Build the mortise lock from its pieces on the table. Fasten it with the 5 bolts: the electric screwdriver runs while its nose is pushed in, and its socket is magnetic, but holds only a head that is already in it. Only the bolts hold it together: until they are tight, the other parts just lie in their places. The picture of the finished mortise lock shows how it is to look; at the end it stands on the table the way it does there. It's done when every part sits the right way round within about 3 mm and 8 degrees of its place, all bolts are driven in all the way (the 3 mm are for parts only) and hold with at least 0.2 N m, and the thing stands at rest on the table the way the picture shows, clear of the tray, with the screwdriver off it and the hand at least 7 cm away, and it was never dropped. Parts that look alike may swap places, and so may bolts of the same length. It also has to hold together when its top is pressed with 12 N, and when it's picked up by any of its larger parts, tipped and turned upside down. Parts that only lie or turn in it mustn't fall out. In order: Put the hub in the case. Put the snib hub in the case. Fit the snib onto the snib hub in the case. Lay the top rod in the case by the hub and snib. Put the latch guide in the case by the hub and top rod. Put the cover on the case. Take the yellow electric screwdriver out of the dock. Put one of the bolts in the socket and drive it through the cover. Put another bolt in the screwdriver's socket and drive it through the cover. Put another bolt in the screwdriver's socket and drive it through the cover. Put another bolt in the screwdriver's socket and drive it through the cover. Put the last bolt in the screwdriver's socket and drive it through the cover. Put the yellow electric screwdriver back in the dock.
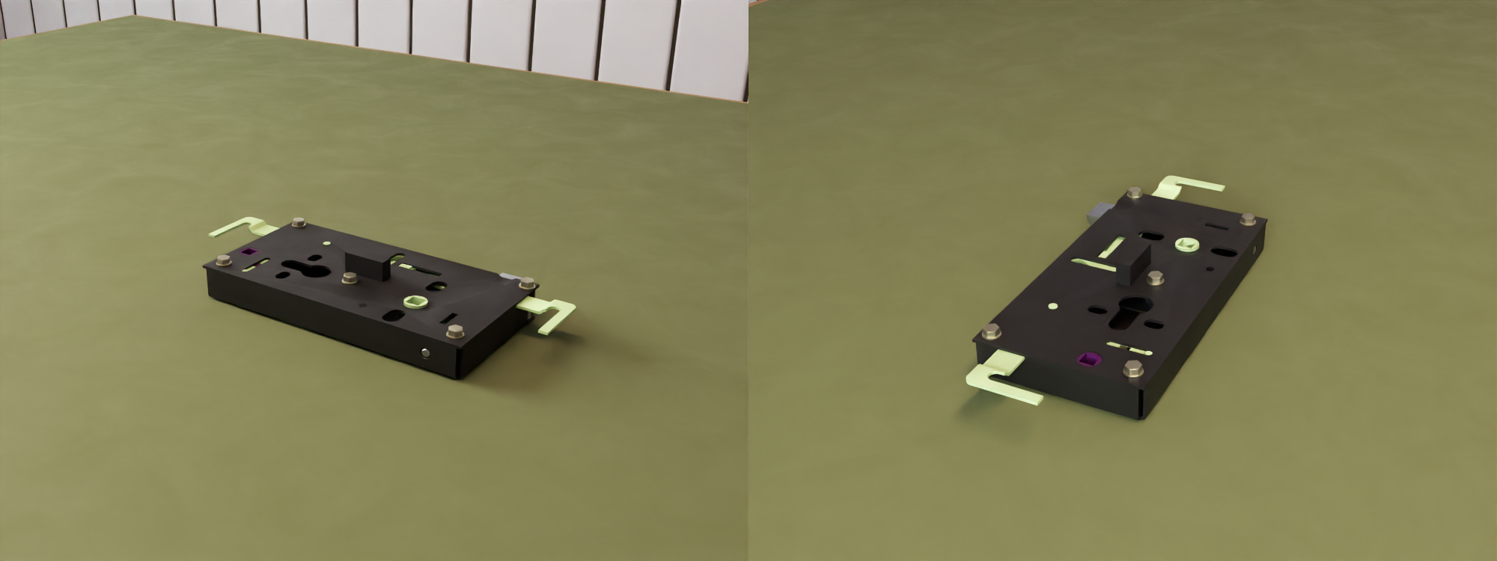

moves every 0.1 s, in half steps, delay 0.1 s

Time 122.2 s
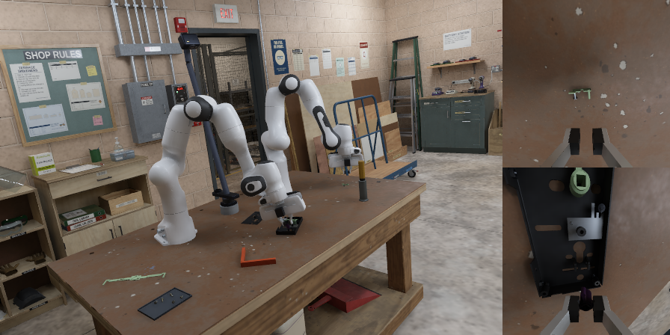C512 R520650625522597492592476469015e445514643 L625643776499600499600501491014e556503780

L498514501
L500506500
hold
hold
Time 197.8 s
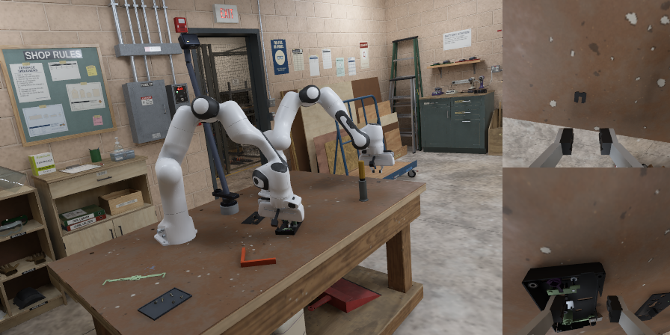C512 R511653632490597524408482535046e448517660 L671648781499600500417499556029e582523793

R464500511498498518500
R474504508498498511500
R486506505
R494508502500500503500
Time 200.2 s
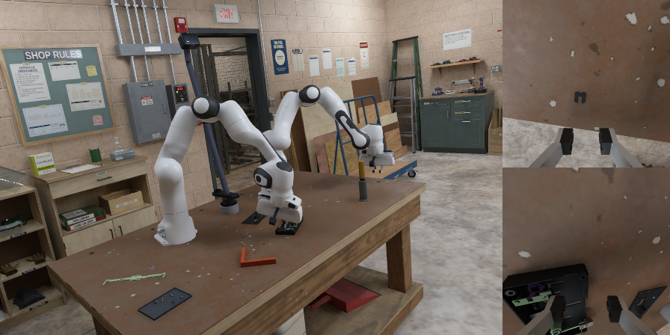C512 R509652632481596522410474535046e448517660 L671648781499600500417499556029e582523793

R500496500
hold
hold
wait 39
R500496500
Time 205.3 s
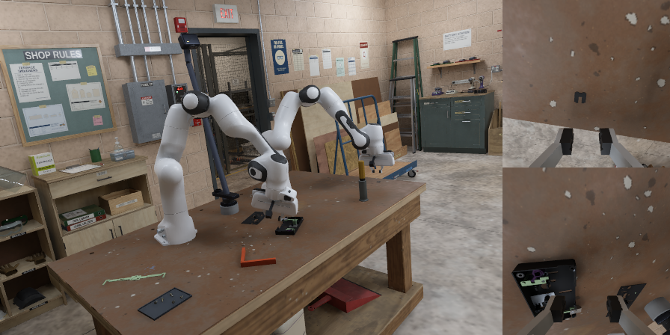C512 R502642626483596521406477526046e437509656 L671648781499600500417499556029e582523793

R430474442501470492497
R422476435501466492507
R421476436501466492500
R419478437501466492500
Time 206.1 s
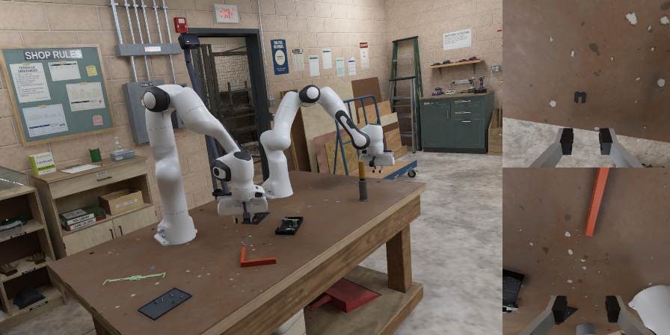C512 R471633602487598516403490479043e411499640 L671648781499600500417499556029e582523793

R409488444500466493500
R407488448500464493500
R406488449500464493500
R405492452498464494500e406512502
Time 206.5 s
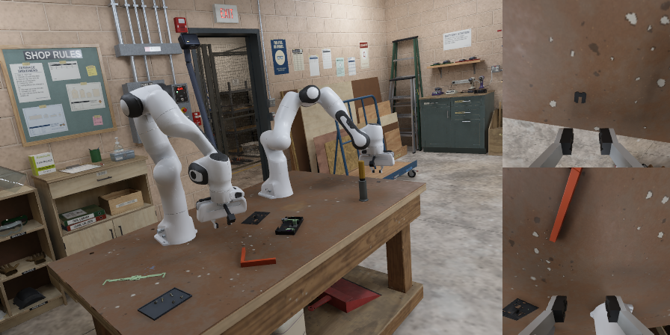C512 R449630590490599513413498451043e385499635 L671648781499600500417499556029e582523793

R402496454498464494500
R400496458498464494500
R400496458498464494500
R398500462497464495500
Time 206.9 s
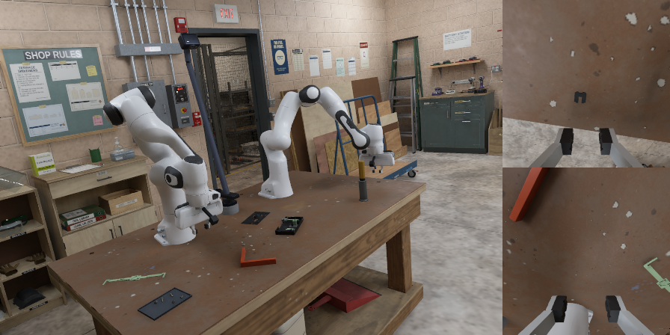C512 R431629582493599510428502431043e370501637 L671648781499600500417499556029e582523793

R395502466497466495500e437522539
R394502467497466495500
R395504469497464495500
R393506473498464497500e458522542
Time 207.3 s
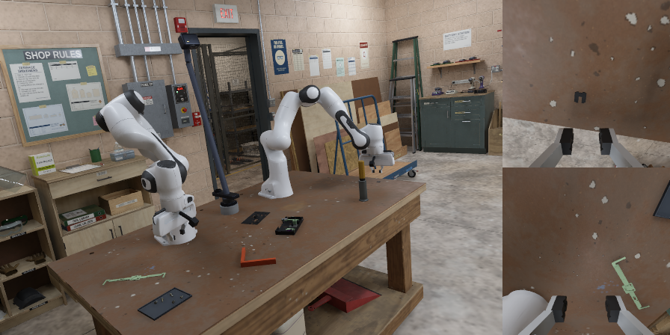C512 R406629574496600506453503412043e354507648 L671648781499600500417499556029e582523793

R391506477498464497500
R391508477496466498500
R390510479496466498500
R394512484496466498500e470524533
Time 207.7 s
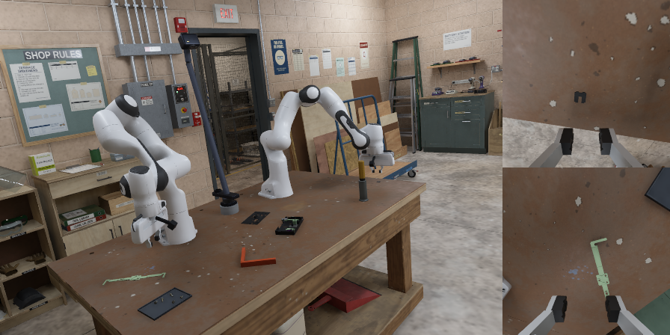C512 R384631570498600503479503402043e347512656 L671648781499600500417499556029e582523793

R399512485496470498500
R414518489496474498500
R431524492497480500500
R454526493498488501500
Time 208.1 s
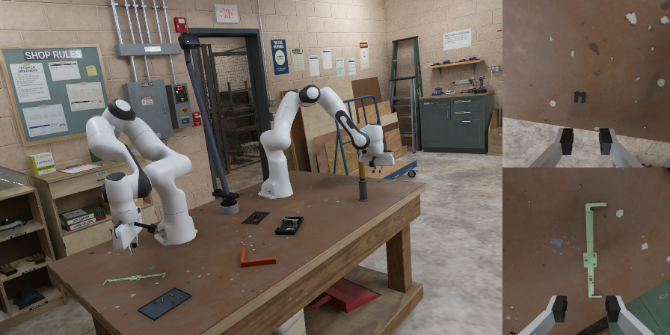C512 R366635568501600500500500400043e341517660 L671648781499600500417499556029e582523793

R472524495498494501500
R486518498
R494512499
R500506500
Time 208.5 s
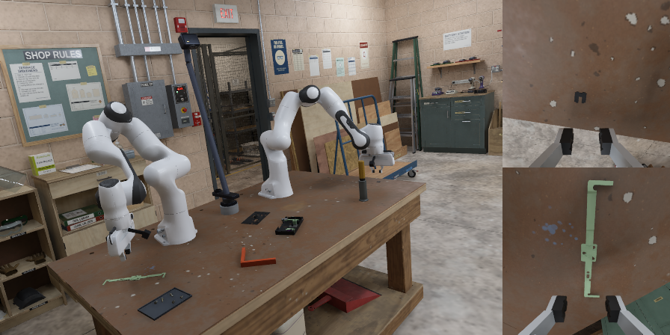C512 R362640567500600500503500400043e339518657 L671648781499600500417499556029e582523793

hold
hold
hold
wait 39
R500504500
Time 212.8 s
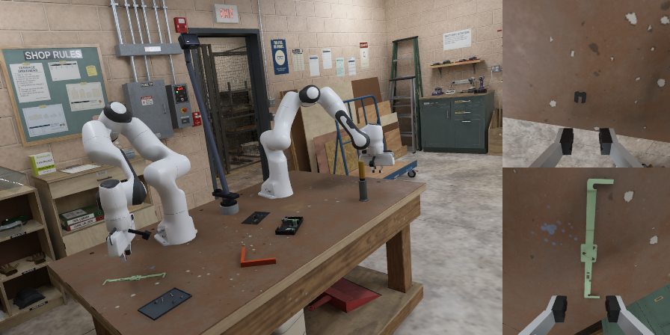C512 R362640567500600500502500400043e339517657 L671648781500600500417499556029e582523793

R502510499
R502522499
R502536496500502500500
R502548496
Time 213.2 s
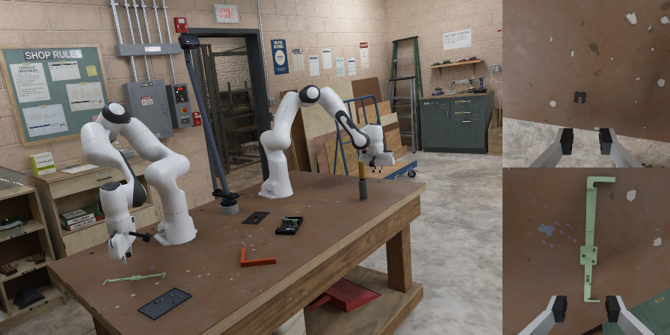C512 R362644567500600500502500400043e338519652 L671648781499600500417499556029e582523793

R505554497501502502500e470532457
R503554498
R503544498498502501500
R502530499498502501500
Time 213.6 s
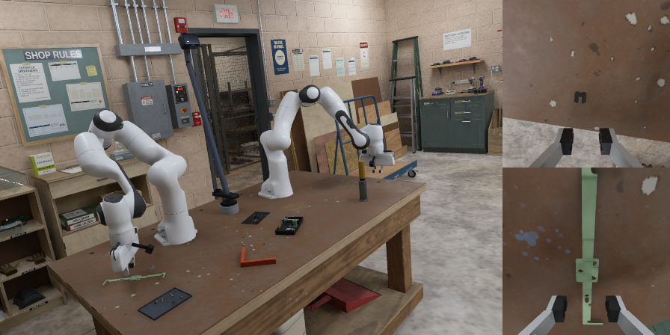C512 R363655566500600500501500400043e333524646 L671648781499600500417499556029e582523793

R500518500
R500510500
hold
hold
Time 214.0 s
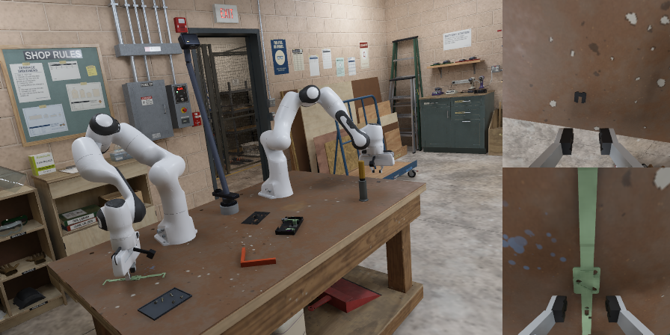C512 R363658566499600500500500400043e330528643 L671648781499600500417499556029e582523793

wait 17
R500502500
R500506500
R500510500
R499510498
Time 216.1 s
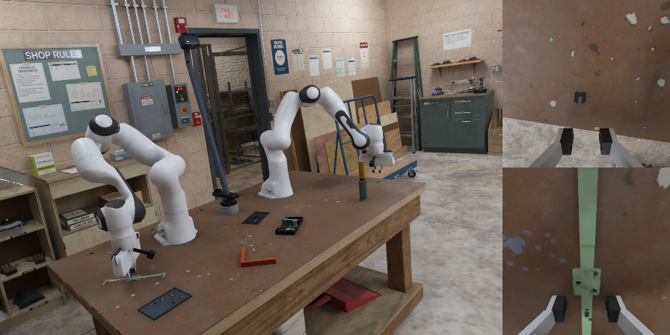C512 R363659566499600500500500400043e330529643 L671648781499600500417499556029e582523793

R499508498
R500506500
hold
R500502500
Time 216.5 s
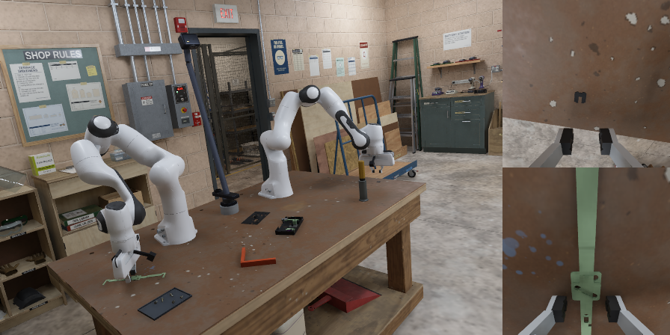C512 R363661566499600500500500400043e329530642 L671648781499600500417499556029e582523793

R500502500
R500504500
hold
hold
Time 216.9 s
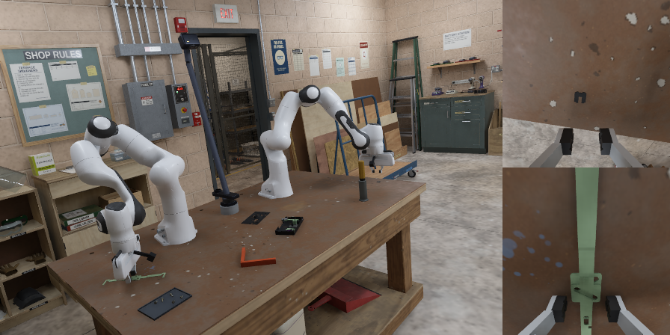C512 R363661566499600500500500400043e329530642 L671648781499600500417499556029e582523793

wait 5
R500500500502500499497
R500500500502500499508
hold
R500500500498500501497
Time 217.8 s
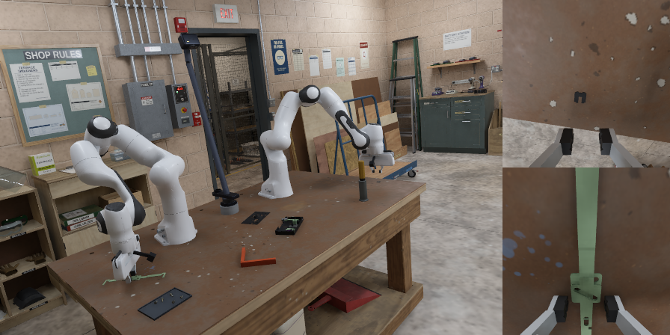C512 R363661566500600501500501400041e328531642 L671648781499600500417499556029e582523793

hold
hold
hold
R500500500500500500497
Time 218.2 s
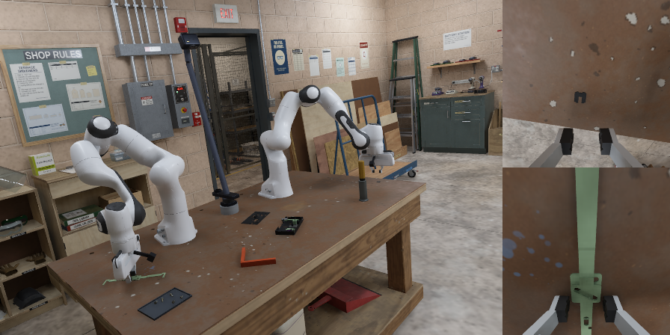C512 R363661566499600500500500400037e329530642 L671648781499600500417499556029e582523793

hold
R500500500500500500497
hold
R500500500500500500497
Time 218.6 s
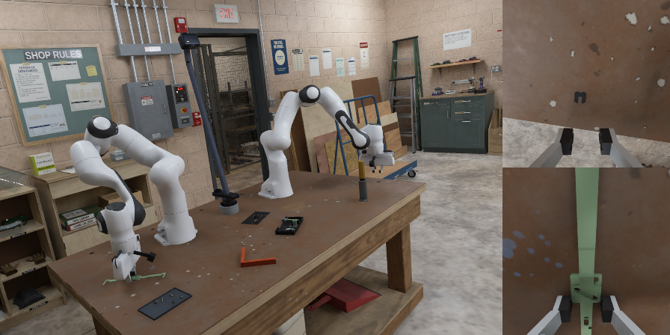C512 R363661566499600500500500400031e329530642 L671648781499600500417499556029e582523793

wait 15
R500498500500500500492
R500496500
R500492500
R500486500
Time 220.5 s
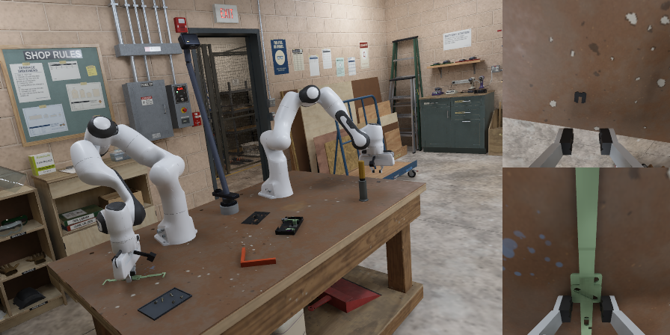C512 R363661566499600500500500400030e329530642 L671648781500600500417499556029e582523793

R503478500
R509472499
R520470498502496499500
R540470494500492497500
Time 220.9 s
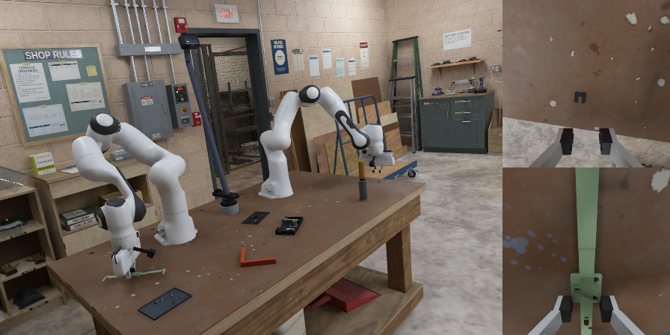C512 R364656566499600500500500400030e332526644 L671648781500600500417500556029e582523793

R560472492499490498500
R581472490499486498500
R595474489499484498500
R604474491499482498500
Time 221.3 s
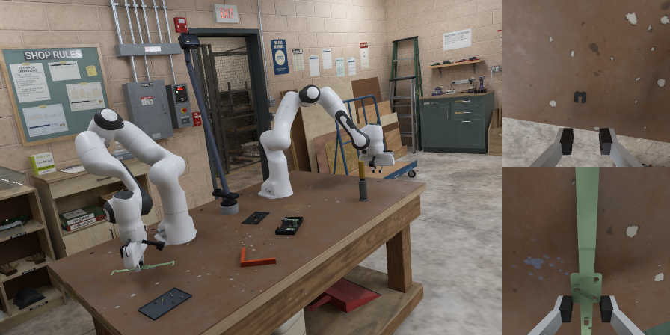C512 R376650564500600500507500400030e335523641 L671648781500600500417499556029e582523793

R607476496499480498500
R606478499499480498500
R607480503499480496500
R608480507499480496500
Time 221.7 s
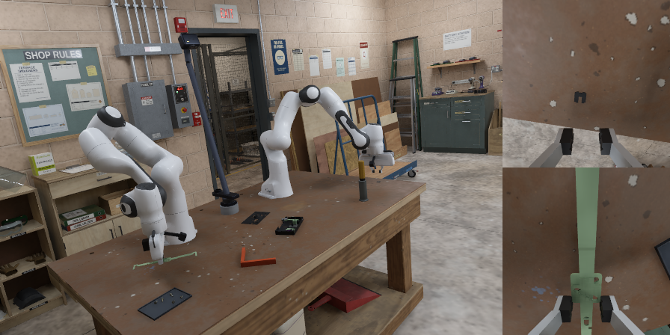C512 R401645563501600499523499403030e339522630 L671648781499600500417499556029e582523793

R607482510498480497500
R608484515499478498500
R608486517499478498500
R607486523498478497500e531508444
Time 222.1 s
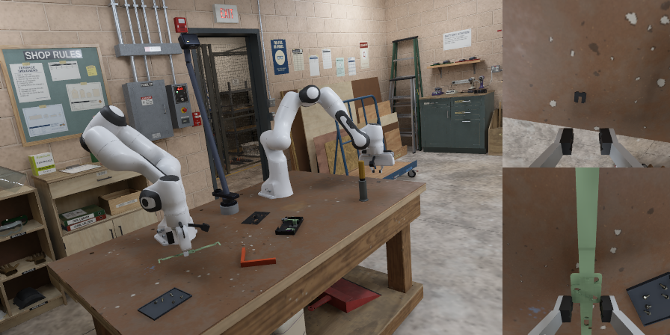C512 R421641565503600499536498407030e344522621 L671648781499600500417499556029e582523793

R603488528498478497500
R600490535498478497500
R599492540498478497500
R599494543498478497500 L500500500
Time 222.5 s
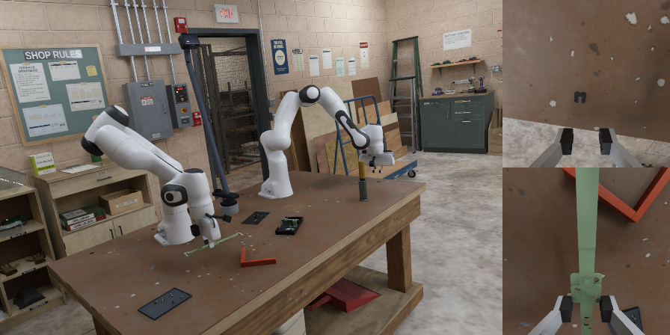C512 R446639572505600498552495415030e355522607 L671648781499600500417499556029e582523793

R597496547499478498500e554510448
R593498552499480498500
R592500558498478497500
R590502562498478497500
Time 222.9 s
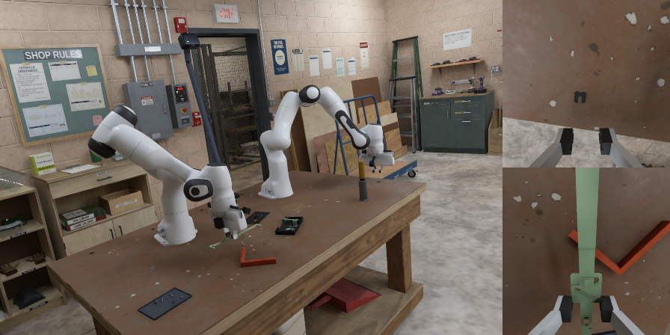C512 R464638581506600497563494423030e364524598 L671648781500600500417499556029e582523793

R586504567498478497500
R581506570496478498500e574514465
R577508575496480498500
R574510578498480497500
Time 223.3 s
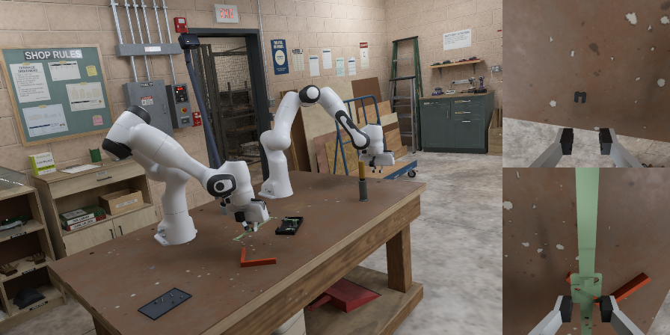C512 R483639595508600496575492434030e380526590 L671648781500600500417499556029e582523793

R571512580499480498500
R569514584499480498500
R565516586496480498500
R561518587496480498500
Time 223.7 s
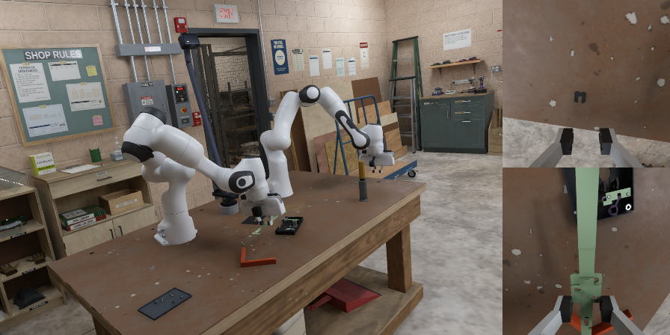C512 R500642615510599496585490448030e403531586 L671648781500600500417499556029e582523793

R558518586498482497500
R553520585498484497500
R545522578496484498500
R534526562497486500500
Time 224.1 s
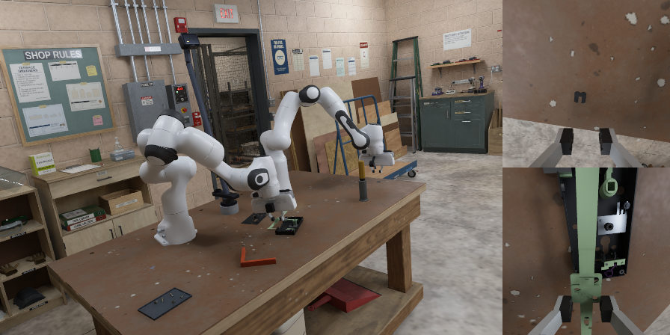C512 R511646631511599495590488458030e417535586 L671648781500600500417499556029e582523793

R523528543499492498500
R513526522500496497500
R505522511
R501514502
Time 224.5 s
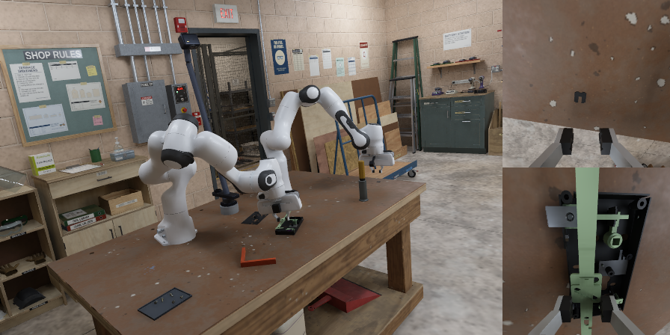C512 R517653641512599495593487465030e428541588 L671648781500600500417499556029e582523793

R500508500
hold
hold
R500500500
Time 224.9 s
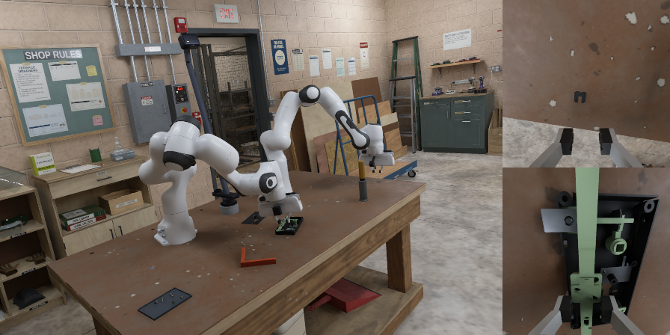C512 R517654641512599495593487465030e429542587 L671648781500600500417499556029e582523793

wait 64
R500502500
R500506500500500503500
R500510500
R498510501500500503500
R497508500
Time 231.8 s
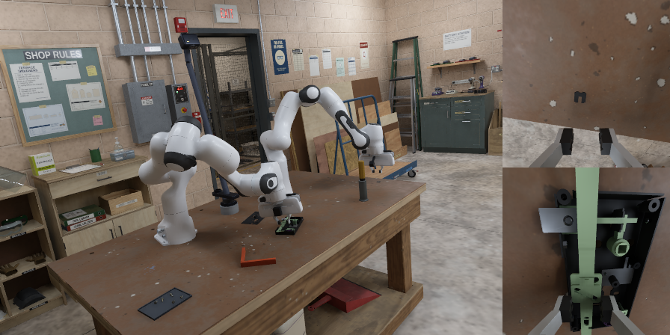C512 R517656641511599495593488465030e430543587 L671648781499600500417499556029e582523793

R500506500
R502506499
R500504500
hold
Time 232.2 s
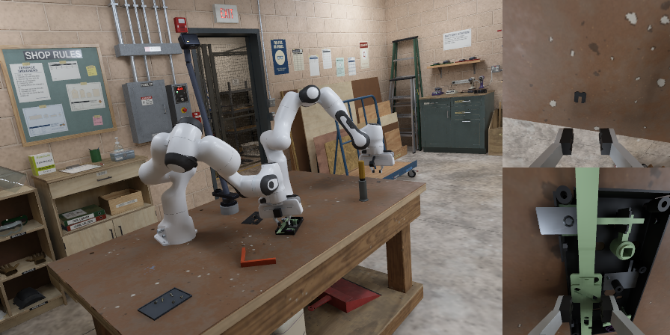C512 R517657641511599495593488465030e430543587 L671648781500600500417499556029e582523793

R497504500
R496504501
hold
R496504501501500504500
R496502501503500508500
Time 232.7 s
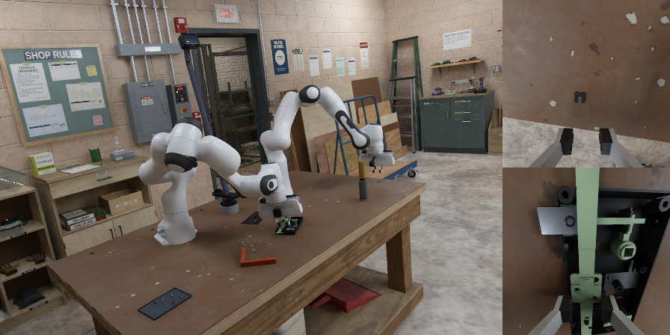C512 R516657642510599495593488465030e430543587 L671648781500600500417499556029e582523793

R496502501504500509500
R498502501504500509500
R498502501504500509500
R498502501503500508500
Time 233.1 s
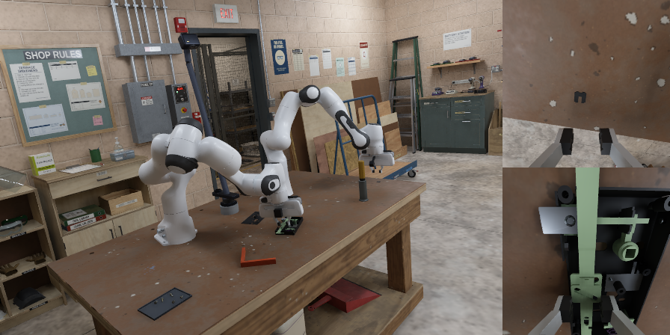C512 R516657642503600498593496464030e431545587 L671648781499600500417499556029e582523793

R498500501502502506500
R498500501501504504500
hold
R500500500501504502500
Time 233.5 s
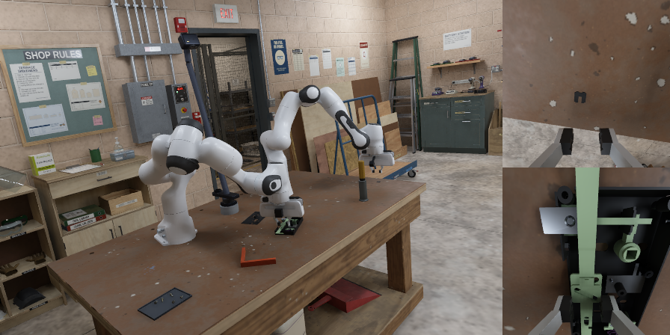C512 R516657642500600499593500463030e431545587 L671648781499600500417499556029e582523793

hold
hold
R500500500500502500500
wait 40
R500500500500500500515
R500500500500500500508
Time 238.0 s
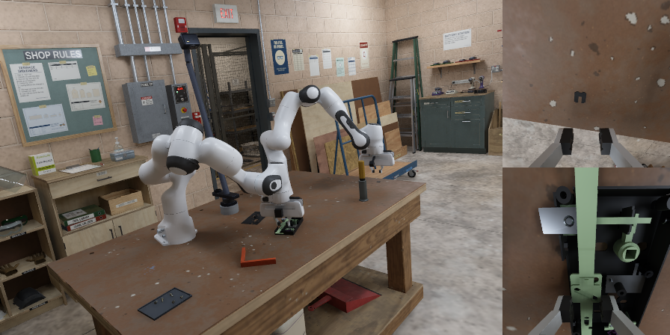C512 R516657642499600499592500462030e431546587 L671648781499600500417499556029e582523793

hold
hold
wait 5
R500498500
R500496500
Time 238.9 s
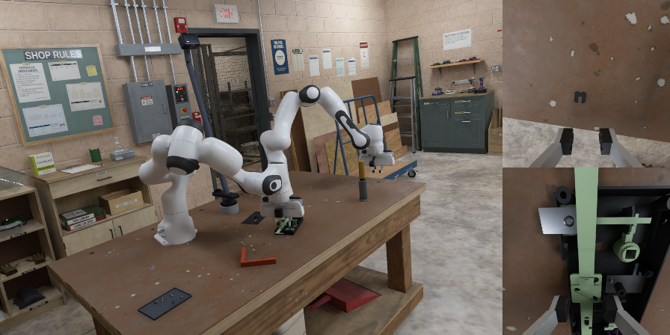C512 R516657642499600499592501462038e431545587 L671648781499600500417499556029e582523793

R500492500
R500490500
R500486500
R499486498
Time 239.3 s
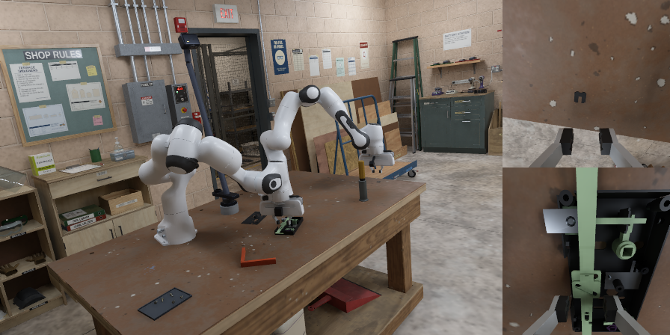C512 R516655642499600499592501462038e430544587 L671648781499600500417499556029e582523793

R500490497
hold
hold
hold
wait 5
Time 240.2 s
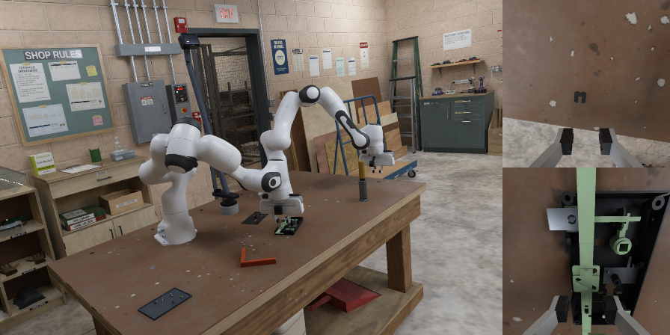C512 R516654642499600499592501462038e430544587 L671648781499600500417499556029e582523793

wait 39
L502504499500502500500
L502508496500504500500
L501516494500506500500
L503522493500508500500
L505528494500510500500
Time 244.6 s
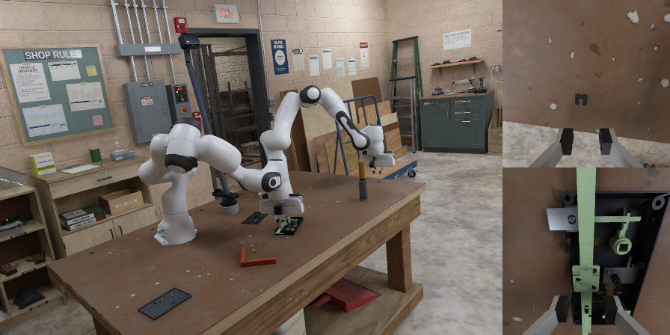C512 R516654642499600499592500462038e430544587 L671650780499600500419499559029e584525793

L507532493500510500500
L505528494500508500500
L503526493500506500500
L503516498
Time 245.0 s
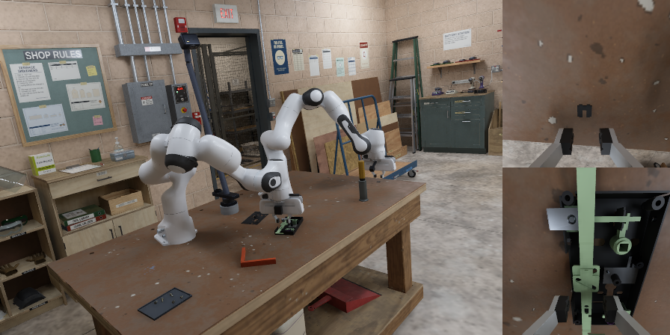C512 R516654642499600499592501462038e430544587 L672656779499600500423499564029e587528794

L500510500e504508509
hold
hold
hold
